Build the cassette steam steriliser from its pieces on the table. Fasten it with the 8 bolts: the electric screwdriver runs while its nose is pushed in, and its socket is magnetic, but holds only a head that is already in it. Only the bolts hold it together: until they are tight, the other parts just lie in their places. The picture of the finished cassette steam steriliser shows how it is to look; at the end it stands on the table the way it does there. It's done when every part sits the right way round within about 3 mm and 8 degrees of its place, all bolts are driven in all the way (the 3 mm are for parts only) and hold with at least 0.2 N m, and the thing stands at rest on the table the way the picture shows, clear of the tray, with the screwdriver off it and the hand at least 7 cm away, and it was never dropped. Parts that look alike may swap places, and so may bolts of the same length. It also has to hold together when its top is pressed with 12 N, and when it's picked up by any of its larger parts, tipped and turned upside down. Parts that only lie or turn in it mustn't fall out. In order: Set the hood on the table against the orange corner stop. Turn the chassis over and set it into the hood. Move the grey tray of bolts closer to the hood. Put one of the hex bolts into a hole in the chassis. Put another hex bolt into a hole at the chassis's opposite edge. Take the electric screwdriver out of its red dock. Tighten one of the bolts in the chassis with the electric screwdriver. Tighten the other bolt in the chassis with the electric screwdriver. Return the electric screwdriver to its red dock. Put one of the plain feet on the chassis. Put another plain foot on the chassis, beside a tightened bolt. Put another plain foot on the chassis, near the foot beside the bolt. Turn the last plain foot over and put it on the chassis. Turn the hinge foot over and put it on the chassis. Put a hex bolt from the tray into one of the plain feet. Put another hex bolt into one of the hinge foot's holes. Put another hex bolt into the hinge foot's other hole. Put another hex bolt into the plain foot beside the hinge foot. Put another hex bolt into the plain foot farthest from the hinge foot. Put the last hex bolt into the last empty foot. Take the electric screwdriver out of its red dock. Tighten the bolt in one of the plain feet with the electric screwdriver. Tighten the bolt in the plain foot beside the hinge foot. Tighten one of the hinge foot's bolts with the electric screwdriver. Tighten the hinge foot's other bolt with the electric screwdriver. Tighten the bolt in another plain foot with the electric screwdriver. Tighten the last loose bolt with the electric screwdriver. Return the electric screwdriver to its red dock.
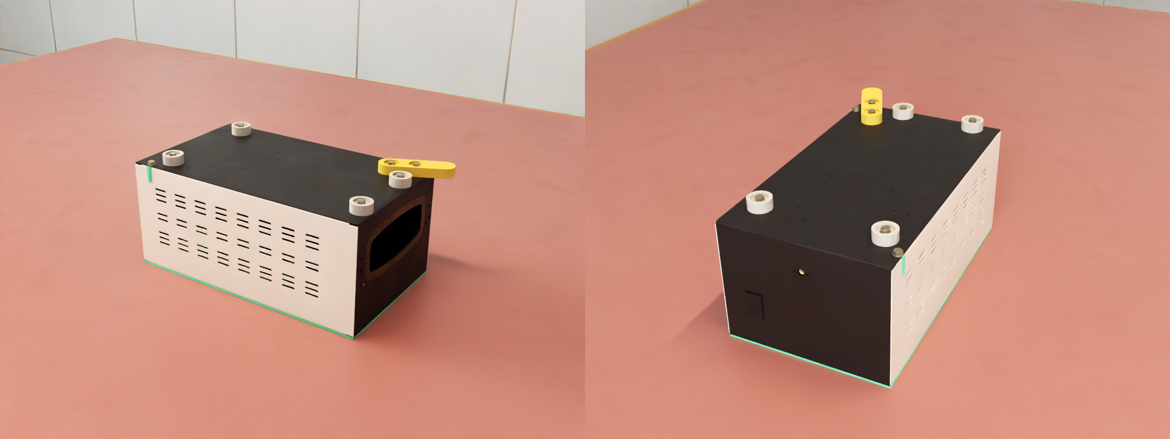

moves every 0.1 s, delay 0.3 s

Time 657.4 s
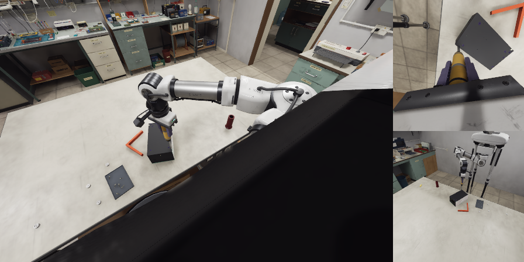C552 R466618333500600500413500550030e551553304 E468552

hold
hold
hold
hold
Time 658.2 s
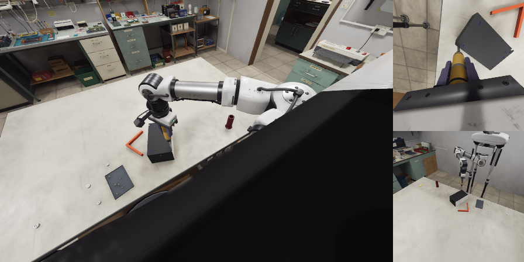C552 R466619333500600500413500550030e551553304 E468552

hold
hold
hold
R500504500
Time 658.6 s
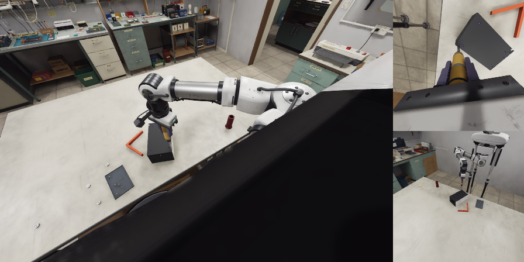C552 R466619333500600500413500550030e551553304 E468552

hold
R500505500
hold
hold
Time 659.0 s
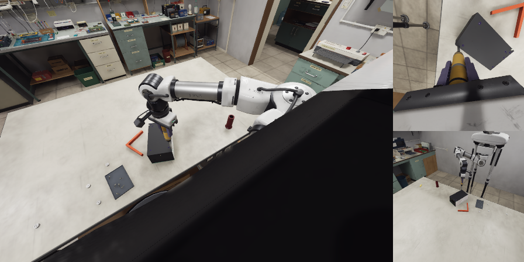C552 R466619333500600500413500550030e551553304 E468552

hold
R500505500
hold
hold
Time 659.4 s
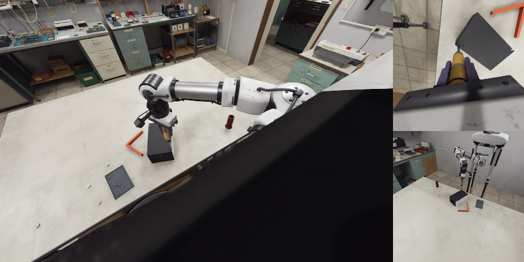C552 R466619333500600500413500550030e551554304 E468552

hold
hold
R500505500
hold
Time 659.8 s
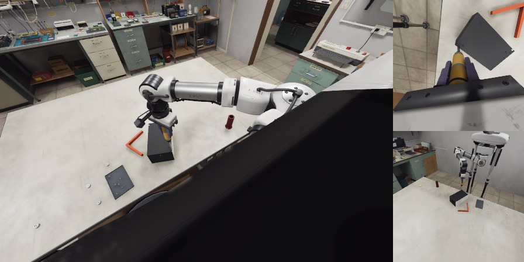C552 R466620333500600500413500550030e551554304 E468552

hold
hold
hold
hold
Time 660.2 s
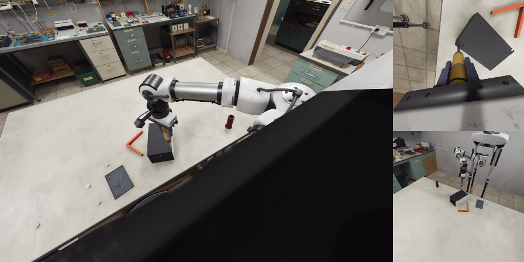C552 R466620333500600500413500550030e551554305 E468552

hold
hold
hold
hold
hold
Re502507501
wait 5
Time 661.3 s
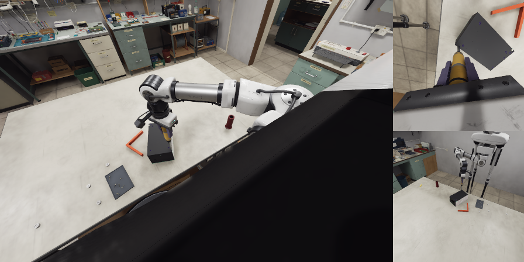C552 R466620333500600500413500550030e552555305 E468552

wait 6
R500504500
R500502500
R501499500499500501500
R503498502498500503500
R507500505496500507500
R512501508493500511500
R515502510491500514500
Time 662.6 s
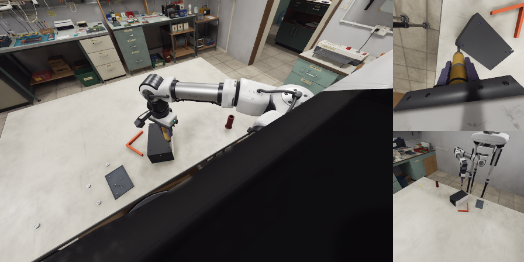C552 R467619333499600499413500550030e553556304 E468552

R516504511491500514500
R516505511491500514500
R515505510492501513500
R511502507494501509500
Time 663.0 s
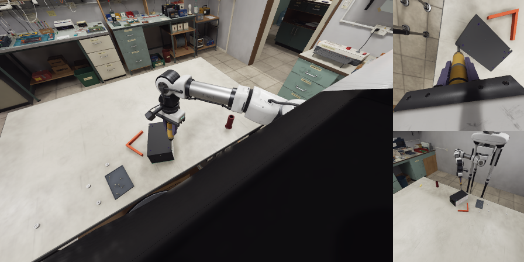C552 R472619337483598488414491550030e561566297 E468552

R506499504497500505500
R502497502
R501497500
hold
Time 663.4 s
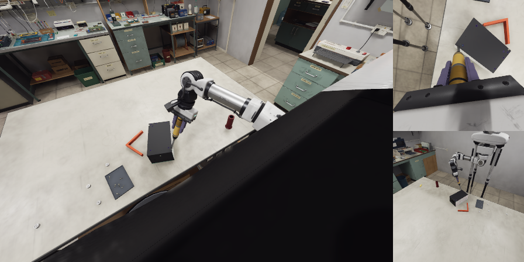C552 R477621340467592478416483552030e564575294 E468552

hold
hold
hold
hold
